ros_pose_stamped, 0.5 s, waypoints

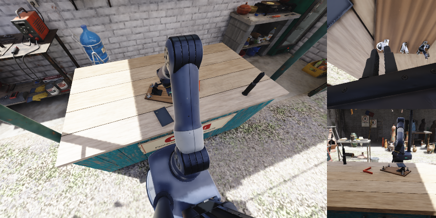R 510 -107 845, -7 -31 -95, 99 -15 -3, 13. Base. Camera 9 131 1469, 54 -18 -82, -31 -95 0
pose: {position: {x: 0.5099, y: -0.1067, z: 0.8448}, orientation: {x: 0.746, y: 0.646, z: -0.132, w: 0.095}}
gripper: {position: 0.0131}
base: {forward: 0.0000, left: 0.0000, turn_left: 0.000}

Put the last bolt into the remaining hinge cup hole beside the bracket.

pose: {position: {x: 0.4966, y: -0.0725, z: 0.8496}, orientation: {x: 0.524, y: 0.823, z: -0.201, w: 0.084}}
gripper: {position: 0.0361}
